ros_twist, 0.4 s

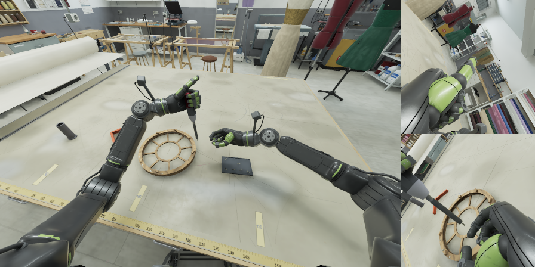R 471 -41 942, -33 91 -26, 93 25 -28, 5, tips 17 33 107, 18 62 108, 7 44 74, -10 40 66, -21 39 59. L 522 -12 1125, -39 -90 19, -91 41 7, 0, tips 65 -95 79, 23 -33 65, 5 -31 66, -11 -31 66, -29 -45 76. Base. Head 0 45. Camera 104 -1 1365, 70 0 -71, 0 -100 0

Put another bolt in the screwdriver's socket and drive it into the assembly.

right_twist: {linear: {x: 0.012, y: -0.060, z: -0.059}, angular: {x: -0.46, y: -0.41, z: 1.01}}
right_gripper: {position: 0.005}
right_thumb: {thumb_x: 0.000, thumb_y: 0.000, thumb_z: 0.000}
right_index: {index_x: 0.000, index_y: 0.000, index_z: 0.000}
right_middle: {middle_x: 0.000, middle_y: 0.000, middle_z: 0.000}
right_ring: {ring_x: 0.000, ring_y: 0.000, ring_z: 0.000}
right_little: {little_x: 0.000, little_y: 0.000, little_z: 0.000}
left_twist: {linear: {x: 0.024, y: -0.027, z: -0.137}, angular: {x: 0.23, y: -0.27, z: 0.05}}
left_gripper: {position: 0.000}
left_thumb: {thumb_x: 0.000, thumb_y: 0.000, thumb_z: 0.000}
left_index: {index_x: 0.000, index_y: 0.000, index_z: 0.000}
left_middle: {middle_x: 0.000, middle_y: 0.000, middle_z: 0.000}
left_ring: {ring_x: 0.000, ring_y: 0.000, ring_z: 0.000}
left_little: {little_x: 0.000, little_y: 0.000, little_z: 0.000}
cmd_vel: {linear: {x: 0.000, y: 0.000}, angular: {z: 0.000}}
head: {pan: 0.00, tilt: 0.00}
